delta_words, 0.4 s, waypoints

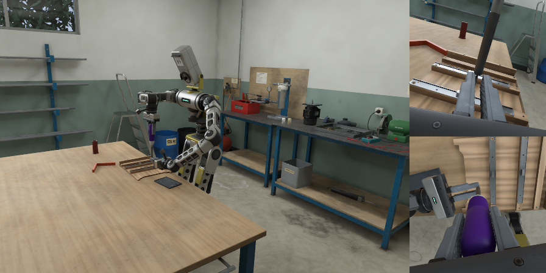R -322 433 1761, -2 100 -1, -71 0 70, 34. L -314 611 1758, -71 5 71, 71 -1 71, 9. Base. Camera 708, 1 25 97, 100 -3 0

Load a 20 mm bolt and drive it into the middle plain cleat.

R right 1 up 1 away 3 close 10 L right 10 up 1 near 9 tipaway 0 open 3 B500500500
